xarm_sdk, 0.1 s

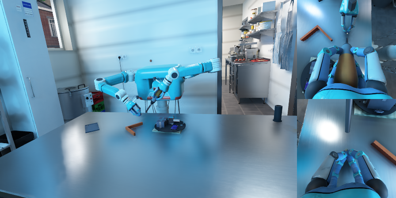R 425 -68 45, 0 66 -75, 75 -50 -44, 0, tips 0 -4 123, 6 0 122, 0 6 123, -8 0 121. L 423 77 181, 2 -64 -77, -64 -60 48, 27, tips 0 22 122, 19 0 122, 0 -18 122, -18 0 122. Base. Camera 1597 447 483, -91 -33 -24, -32 94 -9
right.set_servo_cartesian([425.2, -67.9, 44.9, -149.6, -29.9, 40.1])
right.set_gripper_position(0)
right.move_thumb(0.0, -3.6, 122.6)
right.move_index(5.9, 0.0, 122.4)
right.move_middle(0.0, 5.8, 122.6)
right.move_ring(-8.0, 0.0, 121.1)
left.set_servo_cartesian([423.3, 77.3, 180.6, 148.3, -24.9, -32.2])
left.set_gripper_position(179)
left.move_thumb(0.0, 22.1, 121.7)
left.move_index(19.3, 0.0, 121.8)
left.move_middle(0.0, -17.9, 121.8)
left.move_ring(-18.5, 0.0, 122.3)
base.move(0.0, 0.0, 0.0)

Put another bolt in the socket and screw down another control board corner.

right.set_servo_cartesian([424.8, -67.9, 45.1, -149.6, -30.0, 40.1])
right.move_thumb(0.0, 8.9, 114.6)
right.move_index(-12.6, 0.0, 109.3)
right.move_middle(0.0, -12.6, 109.7)
right.move_ring(7.4, 0.0, 111.0)
left.set_servo_cartesian([423.2, 77.5, 181.3, 148.2, -25.0, -32.2])
left.set_gripper_position(79)
left.move_thumb(0.0, -4.0, 106.6)
left.move_index(-22.7, -5.0, 79.8)
left.move_middle(1.0, 22.6, 85.8)
left.move_ring(20.6, -9.0, 92.2)
base.move(-0.2, 0.0, 0.0)
